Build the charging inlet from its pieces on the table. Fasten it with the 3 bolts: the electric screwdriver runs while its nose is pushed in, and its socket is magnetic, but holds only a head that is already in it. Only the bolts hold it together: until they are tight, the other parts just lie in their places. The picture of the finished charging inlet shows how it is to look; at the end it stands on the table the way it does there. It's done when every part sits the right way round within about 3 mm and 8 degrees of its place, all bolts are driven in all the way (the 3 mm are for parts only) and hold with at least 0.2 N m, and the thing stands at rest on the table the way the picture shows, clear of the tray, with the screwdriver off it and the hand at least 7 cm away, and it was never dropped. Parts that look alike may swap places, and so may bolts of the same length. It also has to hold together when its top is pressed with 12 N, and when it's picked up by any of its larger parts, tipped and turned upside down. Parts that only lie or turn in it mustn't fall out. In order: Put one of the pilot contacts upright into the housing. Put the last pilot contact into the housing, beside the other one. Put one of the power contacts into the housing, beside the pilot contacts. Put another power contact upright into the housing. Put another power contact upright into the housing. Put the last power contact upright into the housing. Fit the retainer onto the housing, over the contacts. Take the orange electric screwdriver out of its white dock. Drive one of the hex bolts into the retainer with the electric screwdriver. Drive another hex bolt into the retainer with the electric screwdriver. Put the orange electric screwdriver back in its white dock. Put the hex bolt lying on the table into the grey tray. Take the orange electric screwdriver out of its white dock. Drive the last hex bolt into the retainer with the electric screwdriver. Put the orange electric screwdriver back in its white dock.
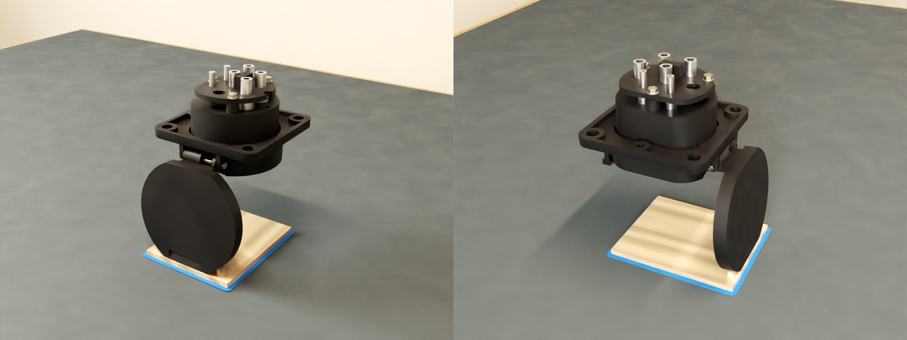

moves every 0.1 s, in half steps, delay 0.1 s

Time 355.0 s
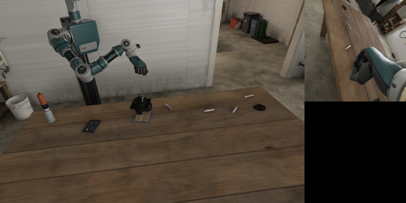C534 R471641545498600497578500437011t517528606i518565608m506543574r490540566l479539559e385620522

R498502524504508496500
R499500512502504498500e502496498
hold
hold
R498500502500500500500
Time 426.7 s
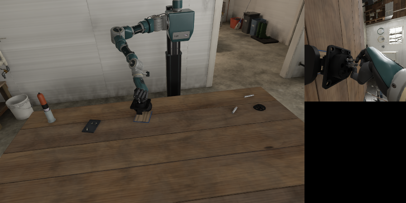C534 R469651479459582461569500427005t517532606i518562608m507543570r490541560l478540555e435581583

R508466505500496500500t500496500i499504500r500500504l501498503
R513460509502490498500r500500502l501498503
R519462514504484498500m499500501r500500502
R526466517506478501500r500500502
R530476519505472507500l500501501
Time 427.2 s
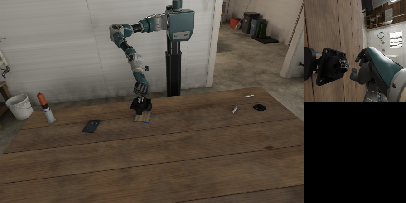C534 R472642481464583458576501436011t517528606i517566608m506543574r490540565l479538559e434577584

R528484519505470513500m500500501
R526492519502468516500
R526496519500468518500
R526500519498468518500
R526500517498468518500
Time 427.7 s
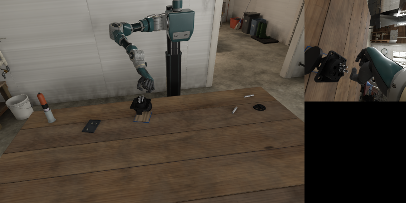C534 R479640484466579449591514460011t517528606i517566608m506543574r490541566l479539559e434575585

R526498519496468520500e502490496
R526498519494468520500
R526498519494468518500
R524500518494468516500
R524498518495468514500
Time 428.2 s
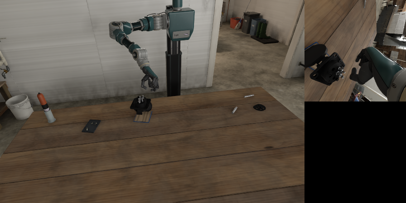C534 R485640488470571436595528487011t517528606i517566608m506543574r490541566l479539559e433573585

R528498519497466512500
R528500519501466508500
R530500519506468505500
R530500519508468503500
R532498519508468501500
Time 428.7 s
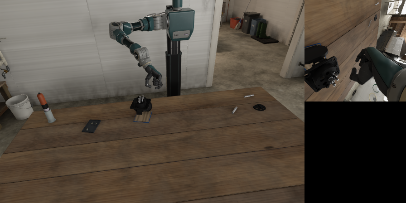C534 R493640492486570430592534516011t517528606i517566608m506543574r490541566l479539559e434574584

R532498521508468501500
R532498523508466503500
R532498523506466503500
R532498521506468503500
R530500521508468505500e514498481
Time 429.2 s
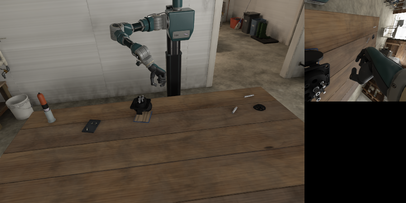C534 R502640498505575434582534545011t517528606i517566608m506543574r490541566l479539559e436576581

R530498521508468505500
R530498521508468505500
R530500523506468505500
R530500521506468505500
R528500521507468507500
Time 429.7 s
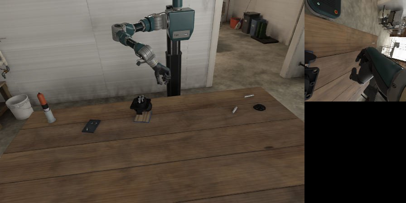C534 R510640503521579442564534569011t517528606i517566608m506543574r490541566l479539559e440576576

R528498519509470507500
R526496519511474507500e529492471
R524496518515476510500
R524498518517476510500
R524502516517478512500
